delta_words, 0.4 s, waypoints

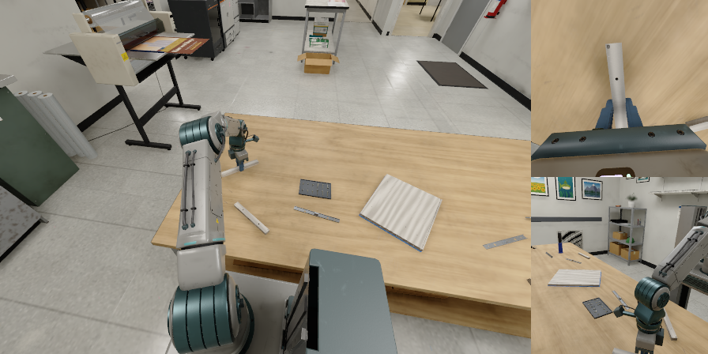R -124 728 752, -1 100 0, 49 0 -87, 21. Base. Head -80 47. Camera 780, 0 73 68, 100 0 0

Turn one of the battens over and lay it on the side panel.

R left 125 up 13 near 97 ccw 16 close 20 B500500500
